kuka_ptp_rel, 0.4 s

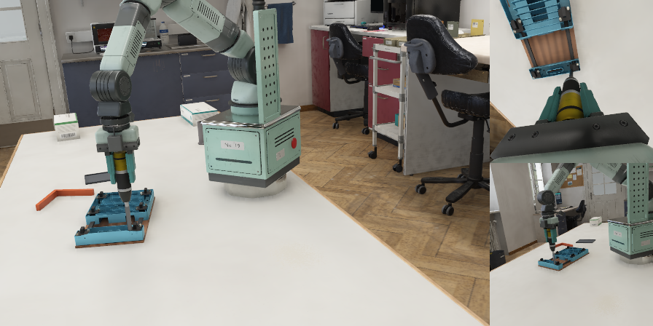R joints -61 45 25 98 -26 43 -23, 105 470 936, 0 0 -100, -85 -53 0, 34. Camera -783 1411 1347, 48 -83 -30, -87 -48 -6

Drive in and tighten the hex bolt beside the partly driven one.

GRIP(0.5)
